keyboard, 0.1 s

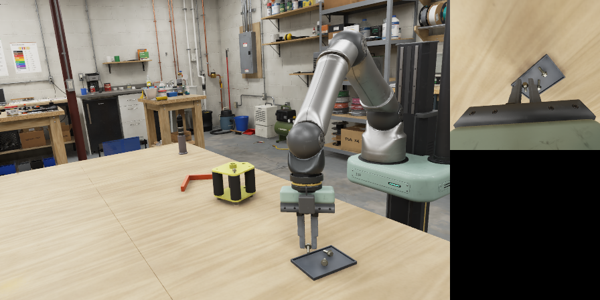R 154 388 665, -2 99 -13, 97 -2 -24, 13. Base. Camera 426, -2 24 97, 100 7 0

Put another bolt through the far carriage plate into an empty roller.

> a4 r9 w12 k1 e5 l1 x13
